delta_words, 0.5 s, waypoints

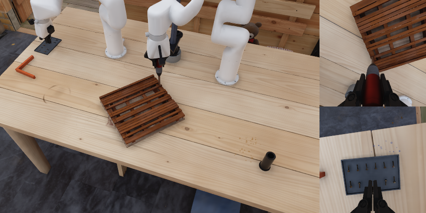R -670 1066 1360, -15 98 11, 46 -3 89, 2. L -12 917 996, 2 100 -1, -99 2 -16, 32. Camera 1122, -1 78 62, 100 1 0

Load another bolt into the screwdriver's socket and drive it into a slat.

R right 14 up 24 near 93 tipaway 1 ccw 6 tipright 16 close 2 L right 1 down 5 tipaway 0 close 32
